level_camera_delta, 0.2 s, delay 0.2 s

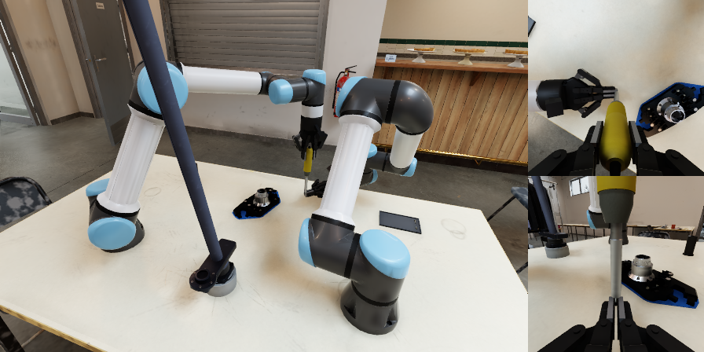R 196 611 976, -94 15 -30, -30 0 95, 2. L 173 433 969, 2 100 0, -96 1 -29, 29. Camera 682, 0 48 88, 100 -1 0

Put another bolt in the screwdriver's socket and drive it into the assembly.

R500500500500500500515 L500500500500500500491
